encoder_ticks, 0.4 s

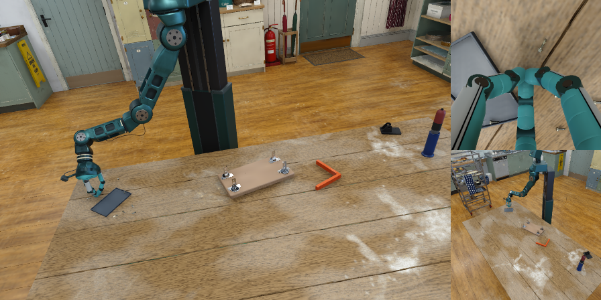R joints 46 29 56 46 -76 97, 478 -278 25, 9 5 -99, -87 -49 -10, 0, tips 0 -8 153, 5 3 152, -5 3 152. Torso joints 715. Base. Camera 1107 736 870, -72 -40 -56, -41 90 -11
2568,2377,2680,2570,1188,3147,0,0,-8,153,5,3,152,-5,3,152,715,0,0,2048

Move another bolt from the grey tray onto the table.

2568,2381,2652,2574,1211,3129,4,0,7,144,-11,-6,141,11,-6,141,715,0,0,2048
